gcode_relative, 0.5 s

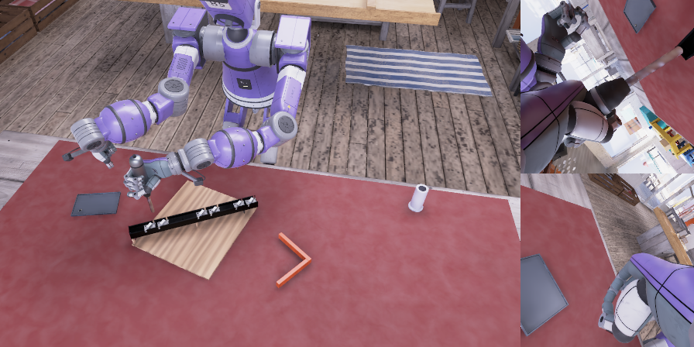R 544 -313 158, -9 23 -97, -79 -61 -7, 0, tips 18 39 107, 19 51 108, 7 45 65, -10 42 57. L 733 -149 249, 93 -33 -14, 34 93 9, 0, tips 36 -63 103, 20 -36 70, 5 -35 69, -9 -32 65. Base. Camera 1408 366 1082, -70 -16 -70, -21 98 -1

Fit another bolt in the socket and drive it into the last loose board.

T1 G91 G1 X-54.5 Y39.8 Z-3.6 A12.7 B10.3 C-25.6 S0.0
